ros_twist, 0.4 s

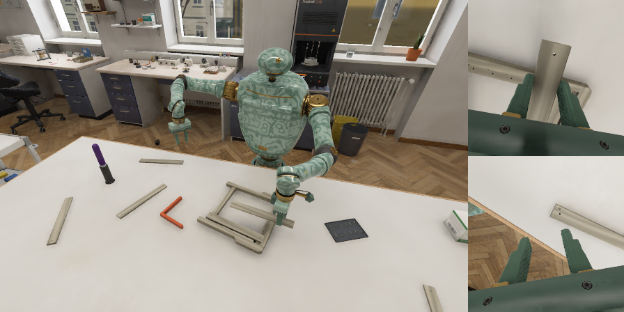R 413 -391 152, 0 0 -100, 88 -47 0, 41. L 643 269 119, 0 0 -100, 100 6 0, 33. Base. Camera 1227 372 823, -72 -38 -58, -47 88 0

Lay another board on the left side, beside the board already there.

right_twist: {linear: {x: 0.000, y: -0.001, z: 0.000}, angular: {x: 0.00, y: 0.00, z: 0.00}}
right_gripper: {position: 0.041}
left_twist: {linear: {x: 0.000, y: -0.001, z: 0.000}, angular: {x: 0.00, y: 0.00, z: 0.00}}
left_gripper: {position: 0.000}
cmd_vel: {linear: {x: 0.007, y: -0.075}, angular: {z: -0.179}}
